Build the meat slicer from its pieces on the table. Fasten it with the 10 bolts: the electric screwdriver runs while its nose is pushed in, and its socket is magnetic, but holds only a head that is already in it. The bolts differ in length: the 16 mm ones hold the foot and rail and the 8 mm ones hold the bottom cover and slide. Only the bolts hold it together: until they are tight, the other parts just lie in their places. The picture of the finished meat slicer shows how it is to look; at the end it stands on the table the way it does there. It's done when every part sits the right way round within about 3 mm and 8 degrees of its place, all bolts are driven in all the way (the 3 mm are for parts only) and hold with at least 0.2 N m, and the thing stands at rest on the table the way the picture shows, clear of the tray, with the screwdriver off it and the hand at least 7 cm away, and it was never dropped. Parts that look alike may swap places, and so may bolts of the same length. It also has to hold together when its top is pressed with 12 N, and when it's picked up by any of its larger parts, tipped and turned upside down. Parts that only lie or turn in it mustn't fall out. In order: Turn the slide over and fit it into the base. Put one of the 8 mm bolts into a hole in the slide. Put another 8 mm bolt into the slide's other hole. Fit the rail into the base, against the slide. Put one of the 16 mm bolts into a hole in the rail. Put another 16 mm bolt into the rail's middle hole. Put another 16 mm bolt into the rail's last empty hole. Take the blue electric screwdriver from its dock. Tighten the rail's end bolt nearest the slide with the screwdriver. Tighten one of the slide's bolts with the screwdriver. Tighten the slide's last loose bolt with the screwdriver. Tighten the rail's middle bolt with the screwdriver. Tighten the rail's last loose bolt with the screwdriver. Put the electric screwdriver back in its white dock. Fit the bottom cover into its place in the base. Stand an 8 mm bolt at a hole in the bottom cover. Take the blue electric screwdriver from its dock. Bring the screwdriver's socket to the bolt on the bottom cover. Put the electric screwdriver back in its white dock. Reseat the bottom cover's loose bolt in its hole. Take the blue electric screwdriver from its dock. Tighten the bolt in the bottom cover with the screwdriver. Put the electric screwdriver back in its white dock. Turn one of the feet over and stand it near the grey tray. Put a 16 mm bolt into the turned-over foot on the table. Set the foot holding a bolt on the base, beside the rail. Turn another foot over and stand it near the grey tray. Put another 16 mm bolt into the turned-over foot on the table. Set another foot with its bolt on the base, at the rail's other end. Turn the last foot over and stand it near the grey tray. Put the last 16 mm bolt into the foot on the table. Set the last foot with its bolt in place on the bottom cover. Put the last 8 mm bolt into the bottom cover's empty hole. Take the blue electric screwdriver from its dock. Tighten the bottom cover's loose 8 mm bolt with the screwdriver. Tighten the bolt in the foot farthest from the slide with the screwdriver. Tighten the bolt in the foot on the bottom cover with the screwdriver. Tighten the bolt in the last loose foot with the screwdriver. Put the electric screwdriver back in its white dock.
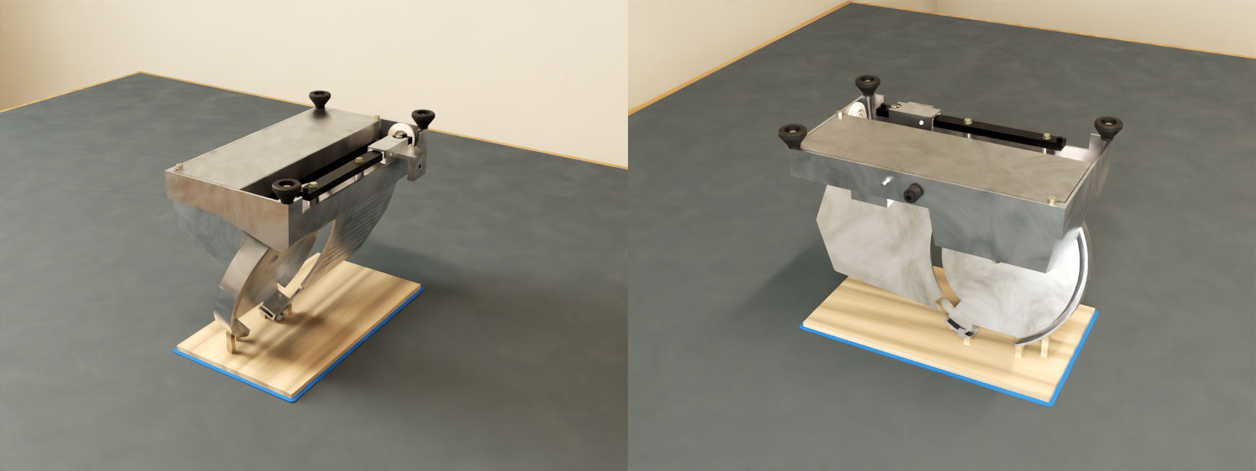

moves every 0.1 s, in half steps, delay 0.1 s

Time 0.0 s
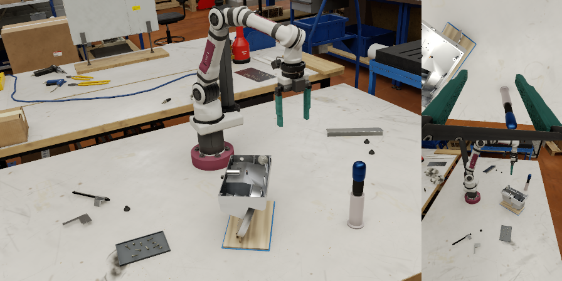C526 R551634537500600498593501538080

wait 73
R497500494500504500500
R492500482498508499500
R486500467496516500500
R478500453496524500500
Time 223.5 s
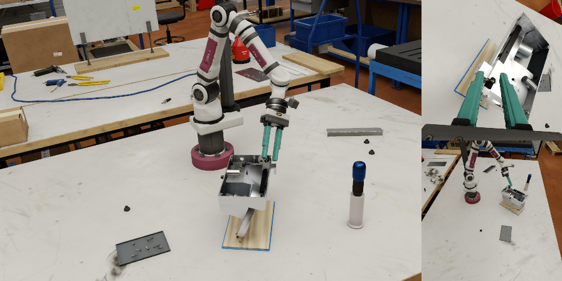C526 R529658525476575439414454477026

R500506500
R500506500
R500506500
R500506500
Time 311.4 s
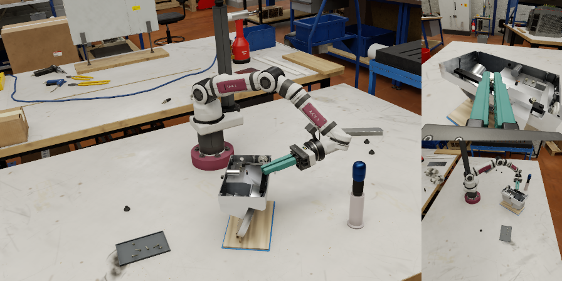C526 R522657508406514468467498595006

hold
hold
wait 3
R500500500500500500514
R500500500500500500513
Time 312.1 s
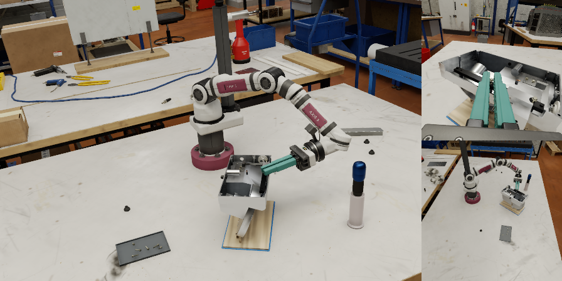C526 R523657508406514468467498595006

hold
hold
hold
hold
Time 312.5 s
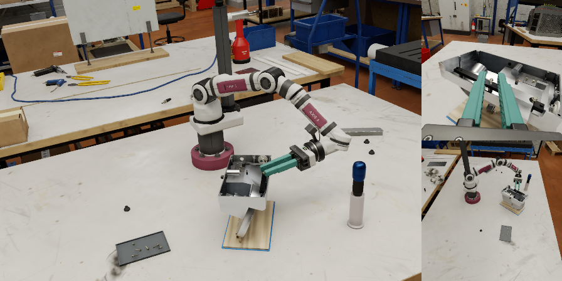C526 R523657508406514468467498595019

hold
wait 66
R503498499
R506494501
R507488504
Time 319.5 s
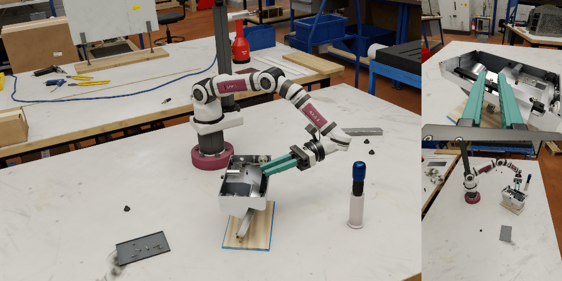C526 R523657508406514468467498595019

R506480501501500498500
R503474499502502496500
R490466492506504494500
R476458482510506490500
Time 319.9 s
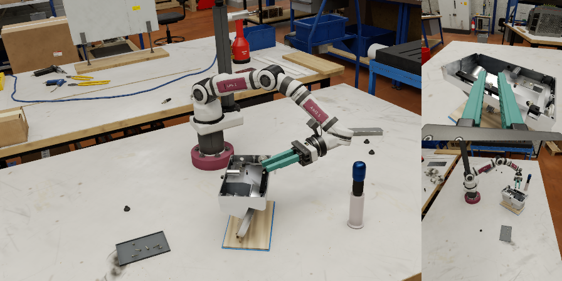C526 R524652508406517469468498595019

R457460470515508485500
R440466460521508479500
R428474453522508476500
R421484452522506473500
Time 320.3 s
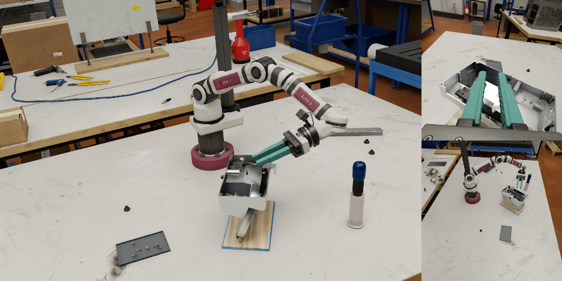C526 R515645502407530476473491596019

R419496453521504470500
R417508452521502470500
R415518455521500470500
R415528460518498471507
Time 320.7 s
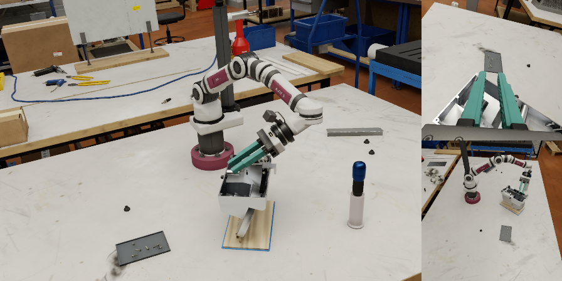C526 R496645491417554489473479594019

R415536464516498470500
R414544469516496470500
R416552474514496471500
R418556480511496472500
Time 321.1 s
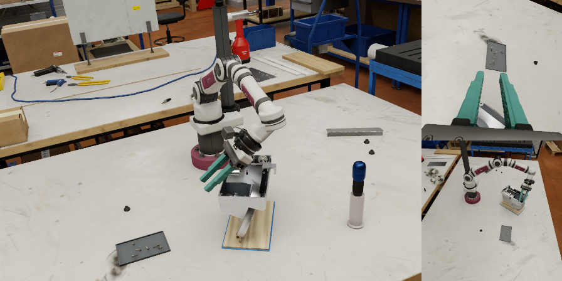C526 R480652484428570496468473591026

R420558488508496473500
R422560493507496472500
R422562496505498471500
R423564499502498471500
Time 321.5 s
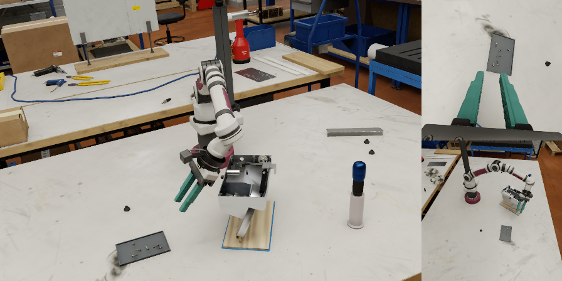C526 R460665481447585501460474588026

R422562500498500474500
R420558499494502474500
R418556500489502474500
R417554502488504477500
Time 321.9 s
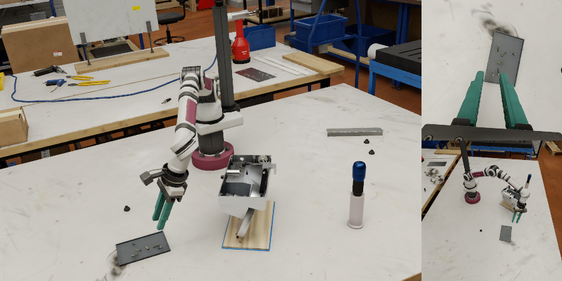C526 R443678481465594500456484588026

R426550502487504482500
R436552499487504486500
R455550498489504491500
R473548499493502496500
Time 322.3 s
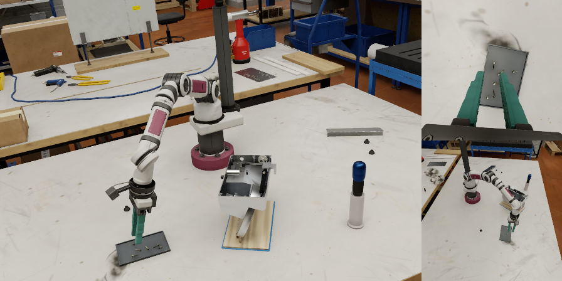C526 R429689481478597493458497591026

R488538500496500498500
R496526500
R498514499
hold
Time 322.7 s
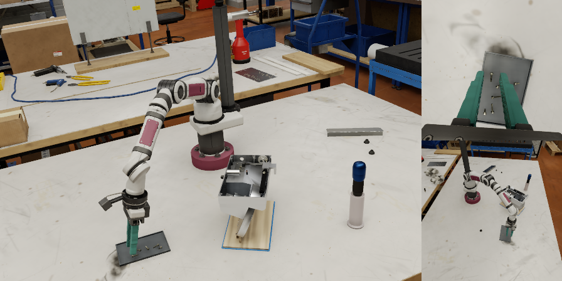C526 R426697481479597491458500591026

hold
R500500500
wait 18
R500502500
R498504499
R498506499500500500484
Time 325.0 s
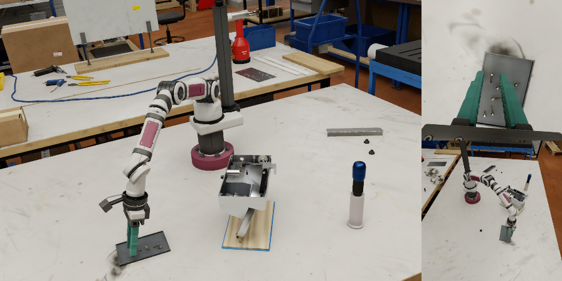C526 R426697481479597491458500591026

R496510500
R496514498500498500500
R498518499
R498516499
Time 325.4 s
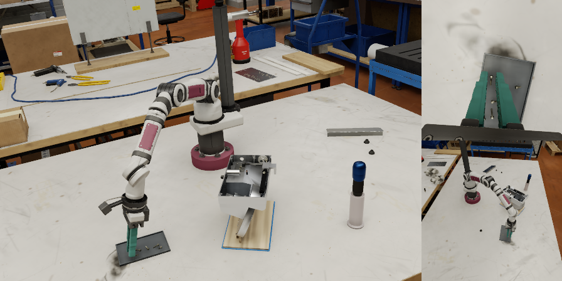C526 R425699481479597491458500591010

R498512499
R498510499
hold
hold
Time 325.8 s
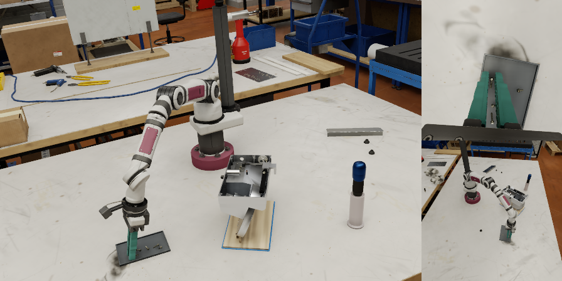C526 R425702481479597490457500590010

R500504500
R500504500500500500490
hold
hold
hold
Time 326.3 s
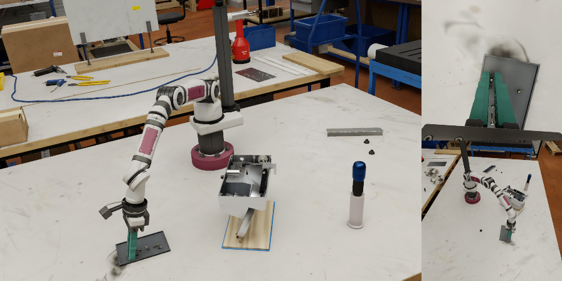C526 R425702480479597490457500590006

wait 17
R502502501
R502498501
R502492501
R502480501
R504468500498504499500
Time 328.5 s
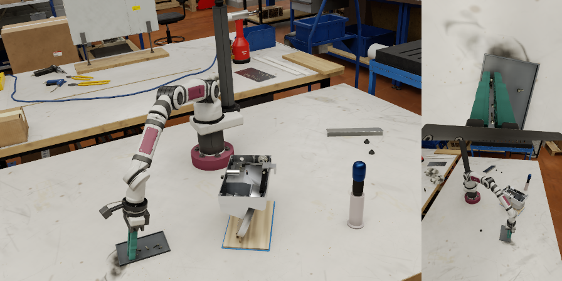C526 R425701481479597490457500590006

R512460500498510499500
R522460501497518496500
R531464501496526495500
R538470505496532495500
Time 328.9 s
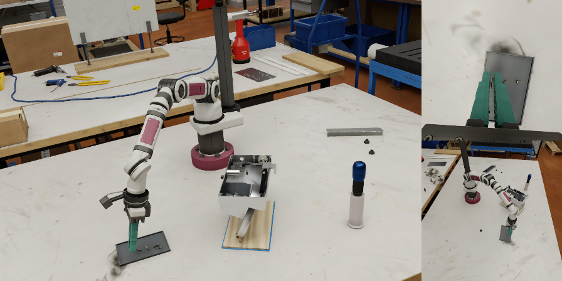C526 R429692480480597490467503594006

R544480508498534495500
R545488514499534493500
R546492516498534495500
R546498521500536496500
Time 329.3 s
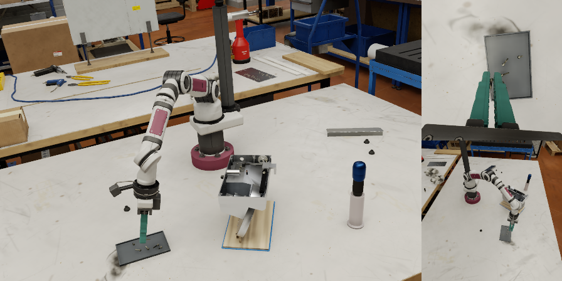C526 R438688482481598492492506599006

R546502525503536495500
R544506529503536495500
R545508530505536496500
R544512531506536497500
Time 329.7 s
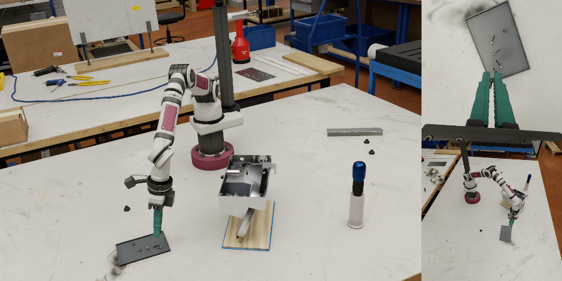C526 R448689488483598498519506598006

R542512532505536498500
R541510534505536498500
R542508535507536499500
R540508536506534501500
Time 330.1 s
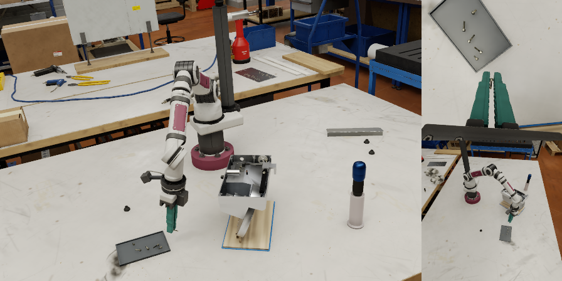C526 R457691495484599506545502589006

R537508536505534503500
R534508537505534503500
R531512531505530503500
R525520525504524502500
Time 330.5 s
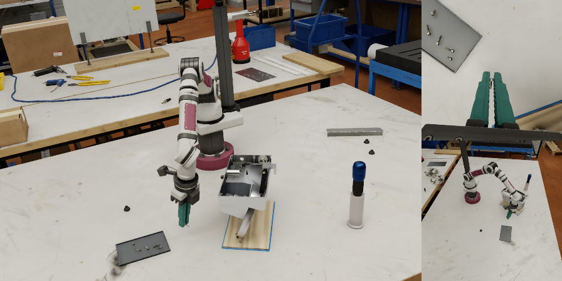C526 R463693501484598512564501577006

R515528518502516501500
R510532510502510501500
R505530503
R502526501
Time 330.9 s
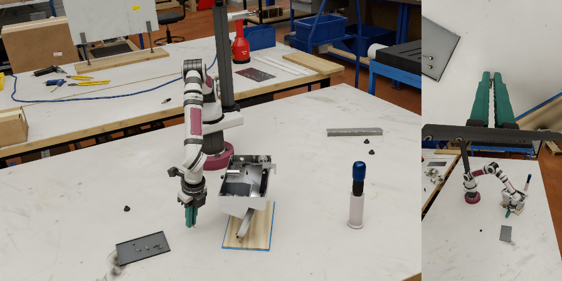C526 R467699505484597517574500567006

R500518500
R498512499
R498506499
R500502500
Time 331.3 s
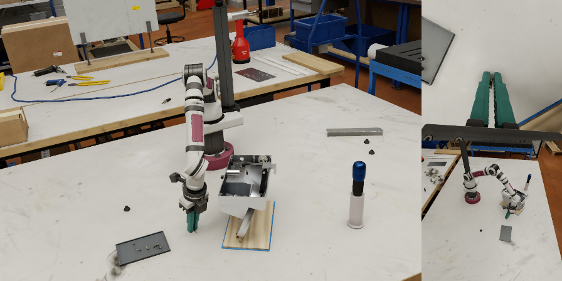C526 R467703505484597517574500567006

hold
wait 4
R500502500500500500520
hold
hold
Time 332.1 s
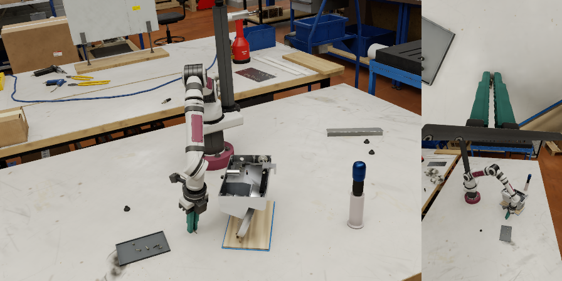C526 R467703505484597517574500567006

hold
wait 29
R502500501
R502494501
R502486501499500497500
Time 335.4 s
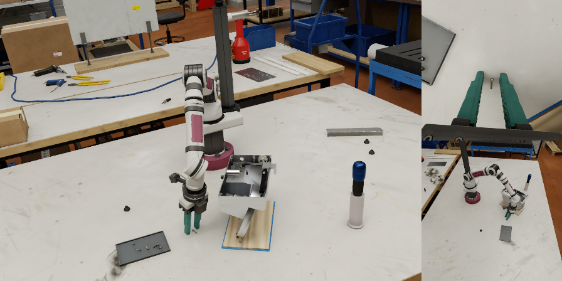C526 R467703505484597517574501567026

R501476498
R501468498496500495500
R501464498491498491500
R500466500488496489500
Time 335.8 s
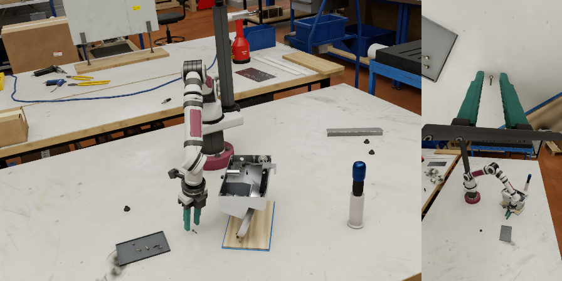C526 R467697505487598514574500568026

R499470502484498487500
R499482502484498484500
R500498500485498485500
R498514499490498492500
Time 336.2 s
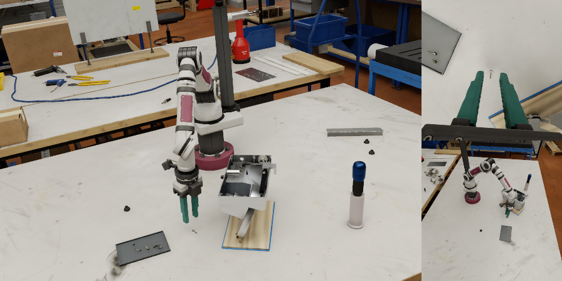C526 R468692505496600504572500569026

R497526501495500497500
R499526502
R500518500
R501512498
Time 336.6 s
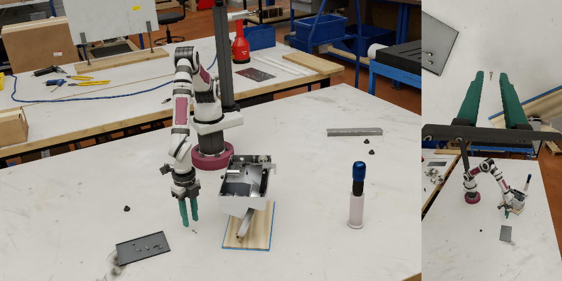C526 R467696505500600499572501569026

hold
hold
hold
hold
hold
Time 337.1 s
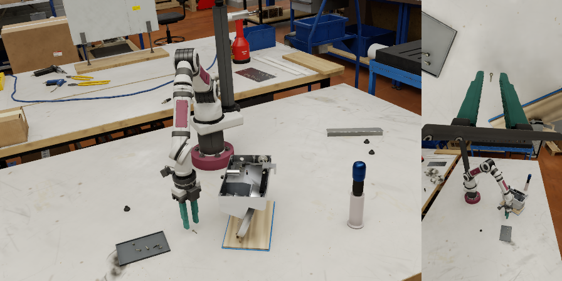C526 R467698505500600499572501569026

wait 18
R500502500
R500506500500500500487
R500510500
R500514500
R500518500498502499500
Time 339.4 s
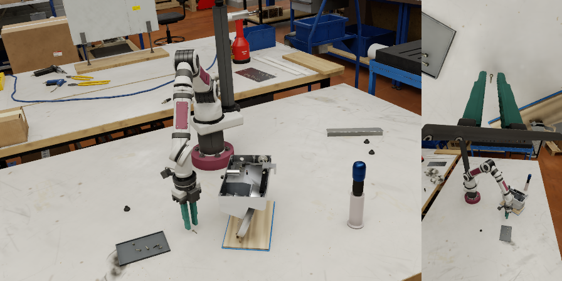C526 R467700505500600499572501569013

R500518500
R500514500
R500510500
R500506500
